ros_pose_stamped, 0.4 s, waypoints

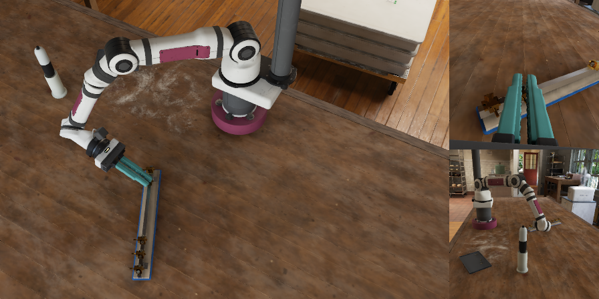R 355 -94 809, 4 96 -27, 100 -4 -1, 6. Camera 763 382 1848, -48 -27 -84, -49 87 -1
pose: {position: {x: 0.3547, y: -0.0938, z: 0.8089}, orientation: {x: -0.577, y: -0.548, z: -0.434, w: 0.422}}
gripper: {position: 0.0056}

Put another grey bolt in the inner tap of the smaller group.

gripper: {position: 0.0206}
